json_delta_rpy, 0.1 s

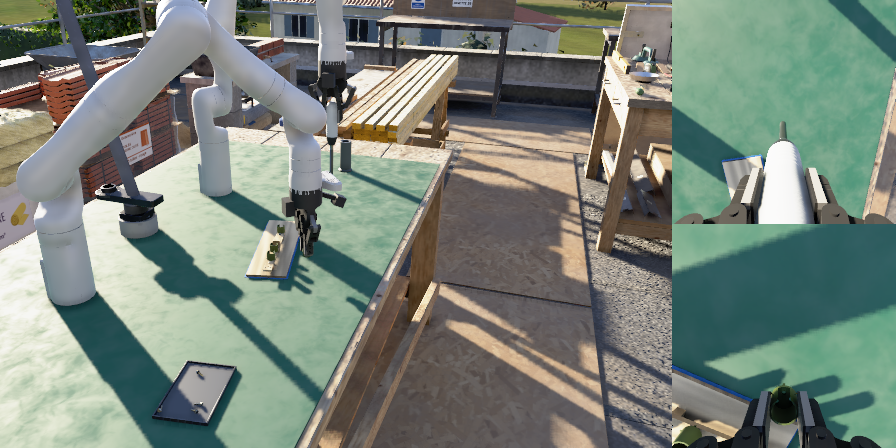R 512 -60 74, 1 0 -100, 65 -76 1, 19. L 449 311 291, 0 0 -100, 100 9 0, 32. Camera 958 -1223 702, -28 86 -42, 95 31 1

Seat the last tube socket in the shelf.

{"right": {"position": {"x": -6.1, "y": -3.4, "z": 3.7}, "rotation": {"roll": 0.0, "pitch": 0.3, "yaw": 5.1}, "grip": 0.00}, "left": {"grip": 0.00}}
